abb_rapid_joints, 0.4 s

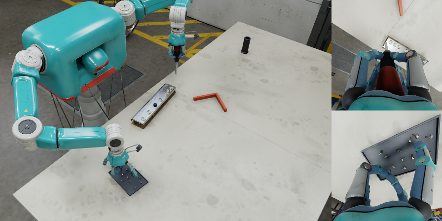R joints 64 52 -70 92 -102 80 -51, 491 -252 24, 0 0 -100, 23 -97 0, 0, tips 0 -5 110, 75 0 122, 0 6 109, -76 0 122. L joints 76 84 -57 128 -75 93 56, 353 307 233, 0 1 -100, 99 -13 0, 22, tips 0 19 120, 18 0 120, 0 -17 119, -18 0 120. Torso joints 395. Base. Camera 1098 -713 1091, -45 56 -70, 78 63 0
T_ROB_R: MoveAbsJ [64.4,51.7,-69.8,91.5,-102.3,80.0,-51.1], vmax, fine, tool0;
T_ROB_R: g_MoveTo 0.0;
T_ROB_R: Set_thumb [0.0,-5.5,109.6];
T_ROB_R: Set_index [75.2,0.0,121.6];
T_ROB_R: Set_middle [0.0,5.7,109.4];
T_ROB_R: Set_ring [-75.6,0.0,122.0];
T_ROB_L: MoveAbsJ [76.4,84.0,-56.8,128.3,-75.2,93.4,55.5], vmax, fine, tool0;
T_ROB_L: g_MoveTo 22.1;
T_ROB_L: Set_thumb [0.0,18.6,120.0];
T_ROB_L: Set_index [17.6,0.0,119.7];
T_ROB_L: Set_middle [0.0,-16.8,119.4];
T_ROB_L: Set_ring [-17.9,0.0,120.1];
Set_torso [395.1];
Set_base [0.0,0.0,0.0];

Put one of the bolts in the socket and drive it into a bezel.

T_ROB_R: MoveAbsJ [64.6,51.5,-68.1,95.9,-101.8,77.5,-54.3], vmax, fine, tool0;
T_ROB_R: Set_thumb [0.0,0.6,104.4];
T_ROB_R: Set_index [76.0,0.0,121.5];
T_ROB_R: Set_middle [0.0,-5.0,100.8];
T_ROB_R: Set_ring [-75.5,0.0,122.1];
T_ROB_L: MoveAbsJ [75.8,83.2,-55.1,126.0,-73.7,92.7,44.4], vmax, fine, tool0;
T_ROB_L: g_MoveTo 7.2;
T_ROB_L: Set_thumb [0.0,-1.2,108.1];
T_ROB_L: Set_index [-8.4,7.0,101.7];
T_ROB_L: Set_middle [-1.0,3.2,107.3];
T_ROB_L: Set_ring [10.1,7.0,101.1];
Set_base [-0.2,0.0,0.0];
